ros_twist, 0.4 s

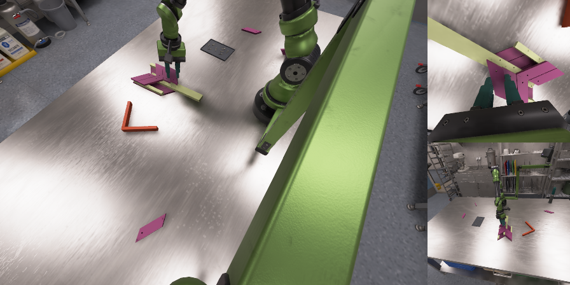R 428 95 810, 14 14 -98, 71 67 20, 27. Camera 11 450 1282, 21 -34 -92, -85 -52 0

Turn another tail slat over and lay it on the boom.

twist: {linear: {x: 0.002, y: -0.003, z: -0.019}, angular: {x: 0.00, y: 0.00, z: -0.01}}
gripper: {position: 0.019}
